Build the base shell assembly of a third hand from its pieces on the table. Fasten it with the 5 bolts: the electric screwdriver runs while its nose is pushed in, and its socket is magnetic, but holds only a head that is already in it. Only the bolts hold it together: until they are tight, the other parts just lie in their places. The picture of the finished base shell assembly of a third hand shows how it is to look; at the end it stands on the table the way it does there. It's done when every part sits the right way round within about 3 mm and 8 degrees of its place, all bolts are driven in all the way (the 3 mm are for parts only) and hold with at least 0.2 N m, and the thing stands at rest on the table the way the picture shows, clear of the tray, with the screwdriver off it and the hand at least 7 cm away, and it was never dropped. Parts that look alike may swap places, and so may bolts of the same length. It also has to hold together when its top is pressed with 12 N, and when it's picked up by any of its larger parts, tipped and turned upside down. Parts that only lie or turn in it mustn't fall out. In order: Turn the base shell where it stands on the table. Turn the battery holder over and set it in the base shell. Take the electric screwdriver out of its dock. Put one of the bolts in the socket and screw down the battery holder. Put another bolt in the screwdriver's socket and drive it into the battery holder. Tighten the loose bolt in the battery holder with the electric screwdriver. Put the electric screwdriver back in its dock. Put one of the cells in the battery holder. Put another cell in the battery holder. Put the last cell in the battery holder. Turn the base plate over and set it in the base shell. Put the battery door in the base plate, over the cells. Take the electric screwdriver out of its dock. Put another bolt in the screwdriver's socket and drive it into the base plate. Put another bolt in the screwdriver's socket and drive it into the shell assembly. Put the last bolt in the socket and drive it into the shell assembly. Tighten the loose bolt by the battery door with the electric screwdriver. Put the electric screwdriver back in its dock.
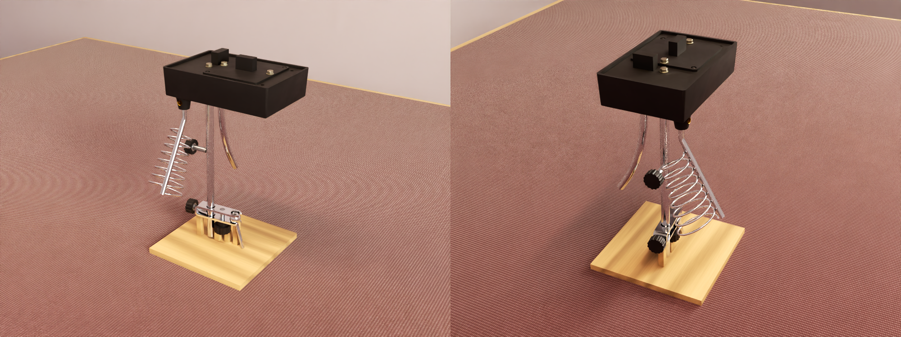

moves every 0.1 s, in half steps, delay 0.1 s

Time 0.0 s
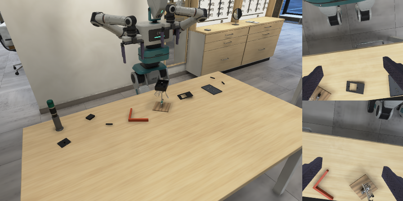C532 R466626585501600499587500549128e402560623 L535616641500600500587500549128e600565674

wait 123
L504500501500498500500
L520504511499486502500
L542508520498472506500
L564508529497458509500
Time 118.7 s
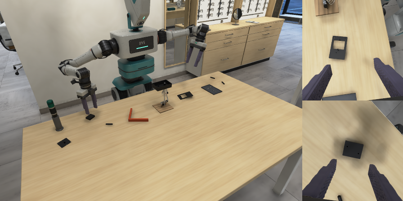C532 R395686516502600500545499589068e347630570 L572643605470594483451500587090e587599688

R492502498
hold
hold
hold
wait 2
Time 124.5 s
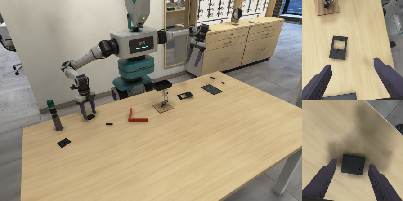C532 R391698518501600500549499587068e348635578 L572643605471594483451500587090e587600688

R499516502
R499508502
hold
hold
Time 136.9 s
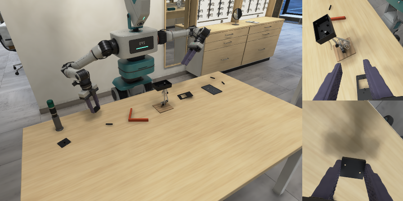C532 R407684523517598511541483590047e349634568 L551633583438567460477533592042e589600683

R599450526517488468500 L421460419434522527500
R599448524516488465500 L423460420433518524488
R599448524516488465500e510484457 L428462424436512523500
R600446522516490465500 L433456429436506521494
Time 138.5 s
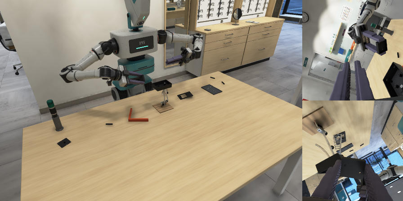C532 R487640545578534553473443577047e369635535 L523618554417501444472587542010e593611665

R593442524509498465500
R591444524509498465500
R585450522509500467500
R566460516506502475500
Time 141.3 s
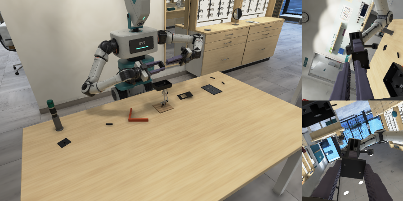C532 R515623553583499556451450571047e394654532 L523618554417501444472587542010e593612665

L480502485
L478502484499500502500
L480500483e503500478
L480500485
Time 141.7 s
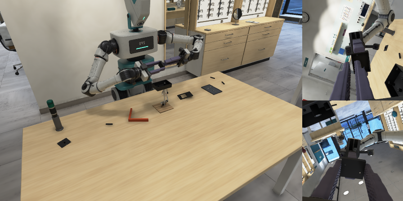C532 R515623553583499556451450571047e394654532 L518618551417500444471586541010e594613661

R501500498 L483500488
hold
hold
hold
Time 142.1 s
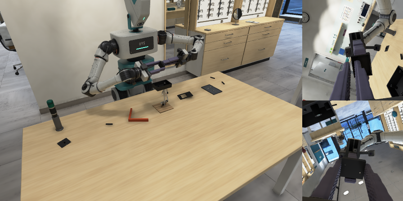C532 R515623553583499556451450571047e394654532 L516618549417500443471587541010e594613658

L500500500500500500490
hold
hold
hold
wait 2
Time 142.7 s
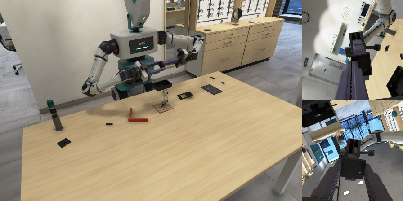C532 R515623553583499556451450571047e394654532 L516618549417500444471586541000e594613658

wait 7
R500500500500500500516
hold
hold
hold
hold
hold
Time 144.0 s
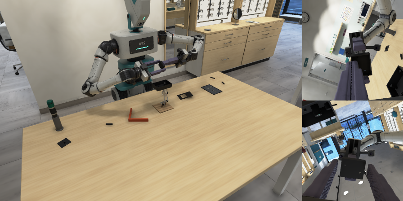C532 R515623553583499556451450571063e394654532 L516618549417500444471587541000e594613658

hold
R489500494
R475500487
R463500479e472496516
R455502470
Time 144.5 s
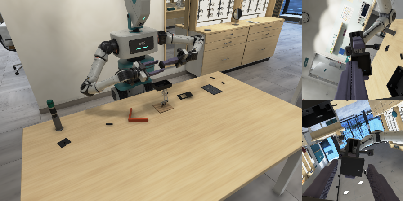C532 R511623551583499556451450571063e392653533 L516618549417500444471587541000e594613658

R458502469
R466502476
R481500487
R493500496 L500500500
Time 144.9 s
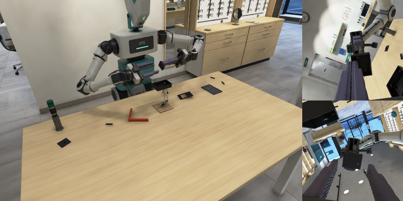C532 R503623545583499556451450571063e385652535 L516619549417500444471587541000e594613658

hold
hold
hold
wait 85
Le500510500
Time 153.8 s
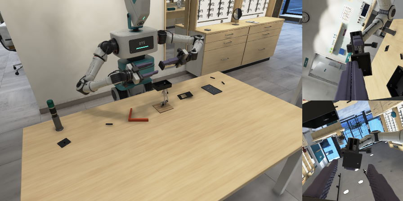C532 R503623545583499556451450571063e385651535 L516619549417500444471587541000e594613658

Le497522501
Le493530502
Le491532501
Le491536501
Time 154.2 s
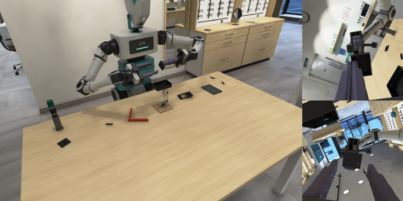C532 R503623545583499556451450571063e385651535 L516618549417500444472587541000e593619658

Le491536501
Le490536499
R489496496 L495504496502500494500e494524494
R470494488 L487516489504500480500
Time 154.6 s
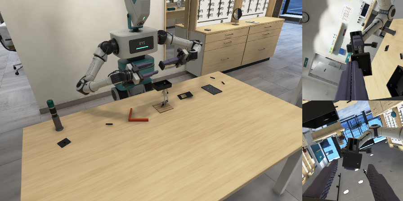C532 R503623545583499556451450571063e385652535 L516619549417500444472587541000e592625659

R446494480 L477526482507502465500
R423494471e450484525 L468534475512504451500
R411494469 L463538471515506442500
R409494468 L463540471516508438500
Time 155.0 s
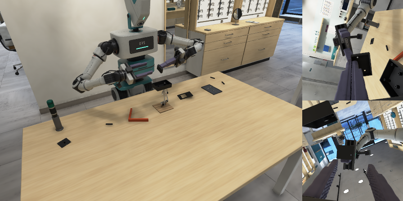C532 R489621539583499556451450572063e374647540 L510625544420528447499588548000e594612645

R408492466e455480527 L464542474519510437500
R405490462 L466542476519512437500
R404490460 L468538475518514439500
R403492462e477490520 L471536474519516441500
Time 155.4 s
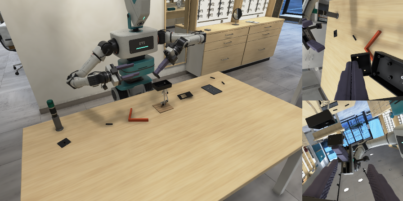C532 R471620533583500556452450572063e366643545 L503633539436564458538574556000e590597627

R417494471 L470536475523518442500
R443496481 L471536478525520443500
R468500489 L473532479524520445500
R487500496 L475530479525522449500
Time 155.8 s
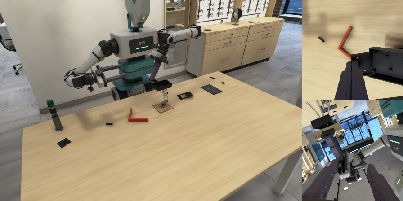C532 R454619526583499556452450571063e362641548 L497641533467592479572539558000e571581601

L478526484524520458500
L483518488519514468500
L490510492510508482500
hold
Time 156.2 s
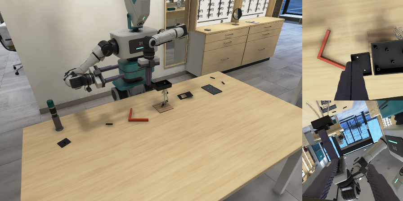C532 R452619525583499556451450571063e362641548 L492646529499600500587501549000e543577584

hold
hold
hold
hold
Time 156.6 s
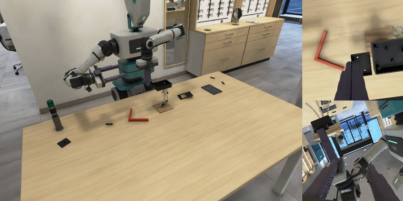C532 R452619525583499556451450571063e362641548 L492647529500600500587500549000e543577584

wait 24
L505500504
L521500513501500498500
L537498523
L547498530
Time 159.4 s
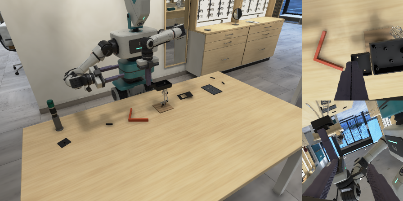C532 R452619525583499556451450571063e362641548 L495647531501600500587499549000e547576586

L551498531
L549502529
L542508524e538494525
L527514515
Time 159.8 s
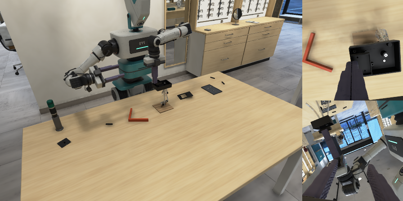C532 R452619525583499556451450571063e362641548 L505646537500600500587500549000e556576591

L511518506
L501522503
L502520501
L500512500
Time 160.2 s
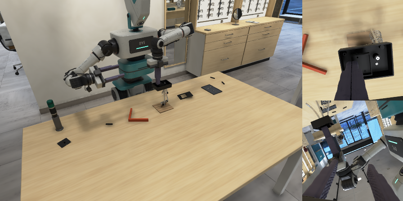C532 R452619525583499556451450571063e362641548 L508650539500600500587499549000e559576593

hold
hold
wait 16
L501502498
L503504499
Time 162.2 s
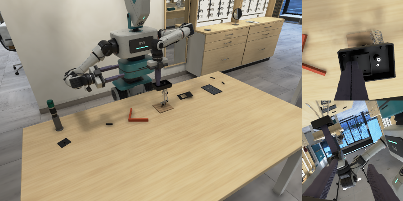C532 R452619525583499556451450571063e362641548 L508652539501600500587499549000e559577592

L503506499
L500506500
hold
L500500500
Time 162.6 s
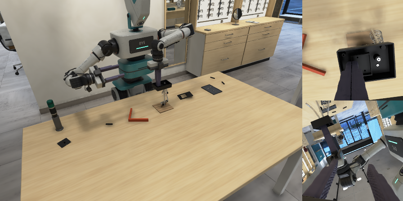C532 R452619525583499556451450571063e362641548 L508653539501600500587499549000e559578592

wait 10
L500500500500498500514
L500500500500498500509
hold
hold
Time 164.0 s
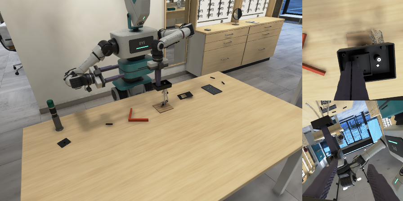C532 R452619525583499556451450571063e362641548 L509653539501600500587499550010e559578592

L500498500
L500486500
L501472498
L504462495
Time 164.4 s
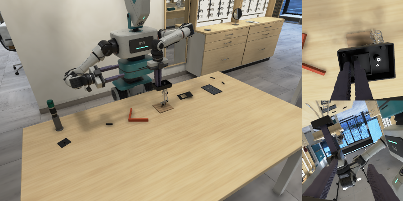C532 R452619525583499556451450571063e362641548 L509652539501600500587499550008e559577592

L506456494
L505458491
L506464489
L502478492
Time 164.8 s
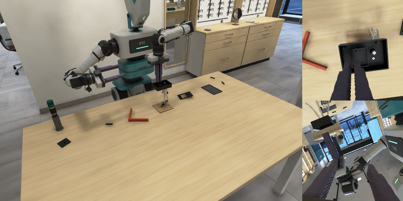C532 R452619525583499556451450571063e362641548 L510643537500600500587499550008e558574593

hold
hold
L502500501
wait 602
L505502504500498500500
L523506514500492500500
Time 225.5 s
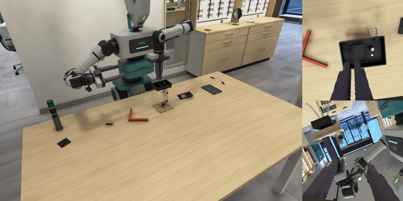C532 R452619525583499556451450571063e362641548 L510640537501600500587499550008e558573594

L544510527500484500500
L564514542499476502500
L579516549500472500500e563498563
L586520552500470500500
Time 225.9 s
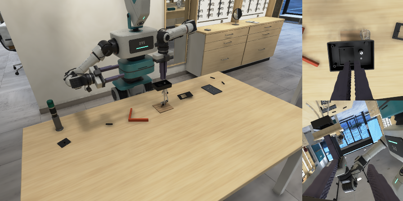C532 R452619525583499556451450571063e362641548 L519642542500600500580500559008e566573600

L586522552500468500500
L586524553502468501500
L582524552503468499500
L580522552501468498500e539508572
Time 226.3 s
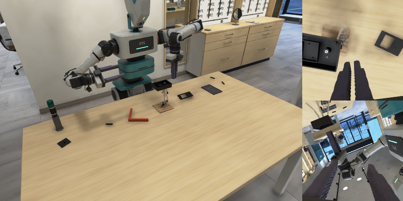C532 R452619525583499556451450571063e362641548 L540648555500600500561500579008e582576620

L582518550501468498500
L584514553502468501500
L586516553502468501500
L586522552501468498500e522518575
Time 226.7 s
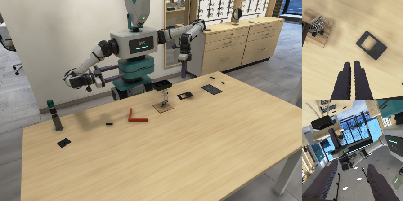C532 R452619525583499556451450571063e362641548 L558651567500600500540500592008e590580637

L585526549501468498500
L584524546501468498500
L583524548502468501500
L582524550500470500500e505520561
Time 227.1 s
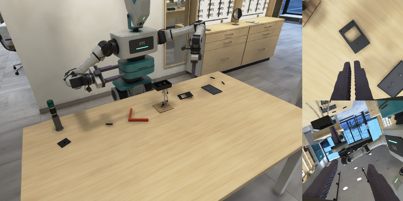C532 R452619525583499556451450571063e362641548 L575656576500600499519500598008e593584649

L582524550501470498500
L581528550501468498500
L582534550501468498500
L582534552500468500500
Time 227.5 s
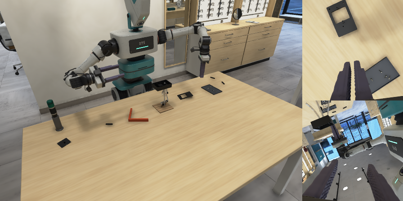C532 R452619525583499556451450571063e362641548 L595663589500600500492500600008e593590665

L581534556500468500500
L577534555501468498500
L574534550501468498500
L570536548501470498500e496508520
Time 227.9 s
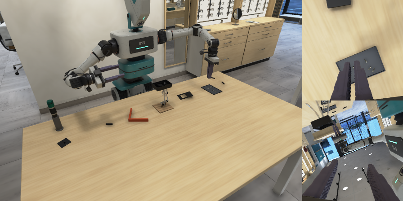C532 R452619525583499556451450571063e362641548 L610670599500600500471500596008e593594671

L563532544501474498500
L550520533501480498500
L533512521500488500500
L516506509
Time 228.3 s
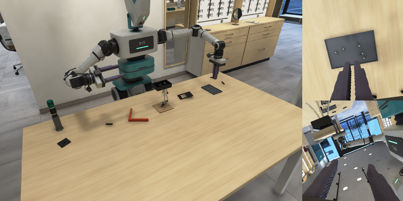C532 R452619525583499556451450571063e362641548 L624676609500600500452500588008e592596674

L504500501501498498500
hold
hold
L500500500
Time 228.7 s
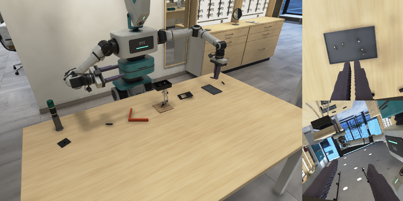C532 R452619525583499556451450571063e362641548 L626677610500600500450500587008e592596675

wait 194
R503504499497500503500
R509514492489498509500
R516528482479496518500
R514540469470498528500
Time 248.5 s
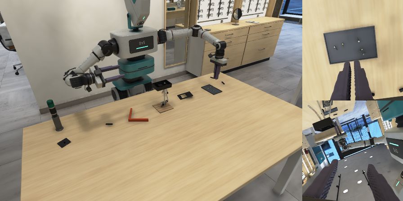C532 R453620525582504557452451573063e362639547 L626677610501600500450500587008e592596675

R504548455463500534500
R489550444460500537500
R471544436460502537500
R460534436463506534500e488426486
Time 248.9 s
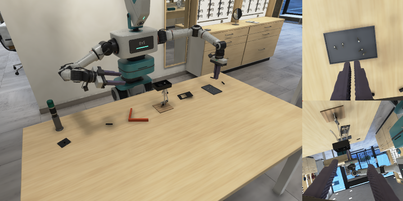C532 R453630515576538553461461583063e361624537 L626677610501600501450500587008e592596675

R459522446472508529500
R468512464481506519500e492460499
R485506482
hold
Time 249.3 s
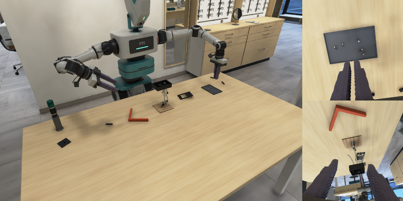C532 R444636503566564539472473592063e359612536 L626677610501600500450500587008e592597675

R500500500499500502500
hold
hold
hold
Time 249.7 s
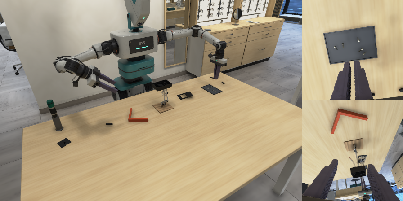C532 R444636503566565538473473592063e359612535 L626677610501600500450500587008e592597675

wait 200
R499502497
R492508493497500503500e497488501
R478516482492502510500e492472504
R458524469486502518500e489458507
R434532457481502525500
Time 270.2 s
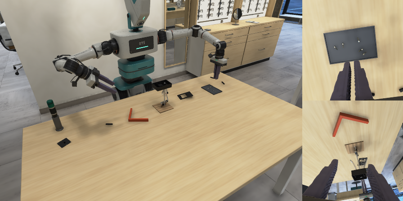C532 R442638501564568536474475593063e358609536 L626677610501600500450500587008e592597675

R406534448477504532500e483436520 L500500500
R377534445475506538500e479422531
R351524447474508540500e478424541
R327514456476510541500e479430550
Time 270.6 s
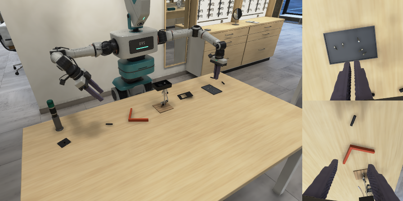C532 R421645490547586522481485597063e355596540 L626677610501600501450500587008e592597675

R311504472480512542500e479436556 Le500498500
R310494490484512541500e483444560
R319488506488512538500e485452558
R341488517494512532500
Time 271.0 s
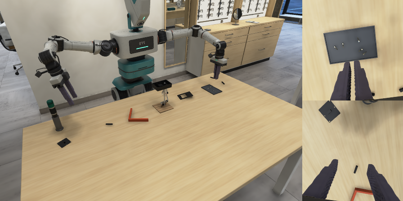C532 R381645484520598505492496600063e350581552 L626677610501600500450500587008e592596675

R374488524496510524500e492474544
R413492522499506516500
R453494514499504510500
hold
